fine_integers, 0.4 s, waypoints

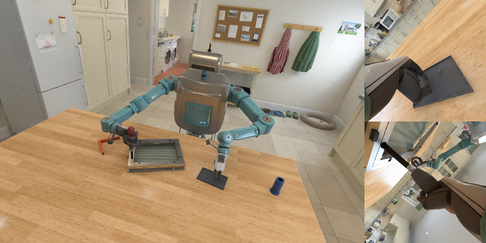R 744 -216 945, 81 58 1, -58 81 6, 0, tips 35 62 103, 20 36 70, 5 35 69. L 636 206 773, 0 0 -100, -100 -9 0, 0, tips 18 -39 106, 19 -52 108, 6 -44 69. Base. Camera 1406 153 1501, -86 -18 -48, -26 96 10
74391,-21642,94497,-4381,15275,5330,0,3537,6247,10323,1965,3556,7021,478,3485,6945,63590,20556,77305,-23175,21141,6,0,1782,-3917,10607,1921,-5207,10766,633,-4394,6856,0,0,0

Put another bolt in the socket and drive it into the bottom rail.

74392,-21641,94285,-4468,15325,5221,0,3435,6509,10162,2103,4658,5524,577,4485,5845,63564,20543,77198,-23186,21133,9,0,1788,-4041,10523,1995,-4959,10610,633,-4395,6942,-7,-28,0
